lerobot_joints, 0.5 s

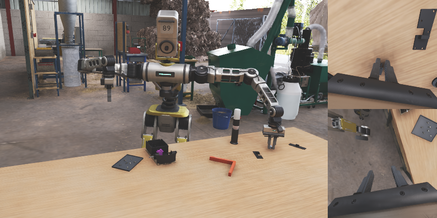R joints 105 70 -87 123 -76 101 -55, 345 -277 262, 0 0 -100, 94 35 0, 50. L joints 53 95 -89 73 -76 57 148, 258 645 19, 0 1 -100, -10 -99 -1, 14. Torso joints 383. Base. Camera 1775 252 643, -95 -14 -28, -16 99 3
{"right_j1.pos": 104.6, "right_j2.pos": 69.8, "right_j3.pos": -86.6, "right_j4.pos": 122.9, "right_j5.pos": -76.2, "right_j6.pos": 101.5, "right_j7.pos": -55.4, "right_grip.pos": 45, "left_j1.pos": 53.4, "left_j2.pos": 94.7, "left_j3.pos": -89.1, "left_j4.pos": 73.4, "left_j5.pos": -75.6, "left_j6.pos": 56.5, "left_j7.pos": 148.3, "left_grip.pos": 13, "t1.pos": 383.5, "forward.pos": 0.0, "left.pos": 0.0, "turn_left.pos": 0.0}

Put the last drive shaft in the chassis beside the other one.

{"right_j1.pos": 104.6, "right_j2.pos": 69.7, "right_j3.pos": -86.6, "right_j4.pos": 122.9, "right_j5.pos": -76.2, "right_j6.pos": 101.5, "right_j7.pos": -55.4, "right_grip.pos": 45, "left_j1.pos": 52.9, "left_j2.pos": 94.0, "left_j3.pos": -89.6, "left_j4.pos": 72.8, "left_j5.pos": -75.4, "left_j6.pos": 55.5, "left_j7.pos": 148.2, "left_grip.pos": 0, "t1.pos": 383.5, "forward.pos": 0.0, "left.pos": 0.0, "turn_left.pos": 0.0}
